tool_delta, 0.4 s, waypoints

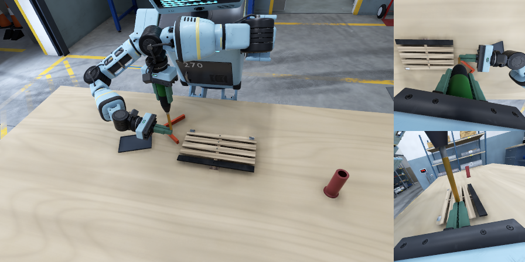R -163 663 674, 96 14 -23, -23 0 -97, 2. L -152 492 671, 0 100 0, -89 0 45, 37. Base. Camera 767, -5 70 71, 100 7 0

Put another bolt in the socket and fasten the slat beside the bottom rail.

R500500500500500500514 L500500499500500500463 B500500500
